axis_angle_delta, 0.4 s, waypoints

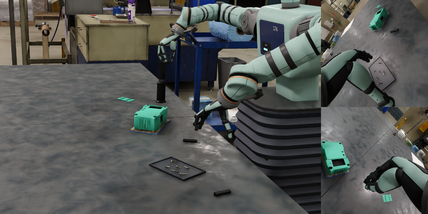R 406 -311 226, -1 11 -99, 100 0 -1, 6, tips 12 26 105, 20 44 106, 5 46 105. L 432 330 130, 0 -1 -100, -51 86 -1, 81, tips 13 18 99, 18 -97 100, 4 -98 101. Base. Camera 902 1530 566, -24 -93 -27, -97 24 3

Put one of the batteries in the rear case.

right position: 2.8 5.6 -6.0; rotation: 0.27 0.05 0.96 28.5; gripper: 0.0; thumb: 0.2 0.9 -0.2; index: 0.0 -0.1 -0.1; middle: 0.0 -0.2 -0.1
left position: 0.0 -0.1 0.1; thumb: 0.0 0.0 0.0; index: 0.0 0.0 0.0
base: 0.0 0.0 0.0
